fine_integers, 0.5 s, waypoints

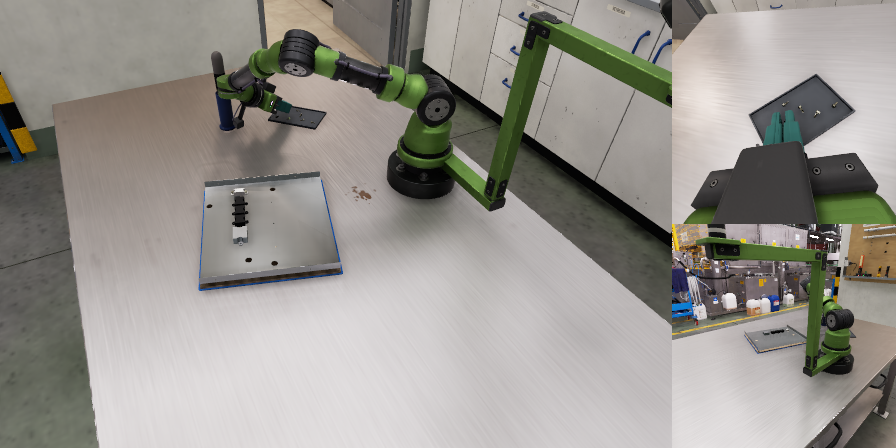R 195 -420 38, -76 -29 -58, -35 94 -1, 6. Camera 634 802 752, -33 -66 -67, -90 44 0
19498,-42019,3773,3845,-21681,2074,617

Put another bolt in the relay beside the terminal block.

27596,-29575,7716,1436,-26847,485,551
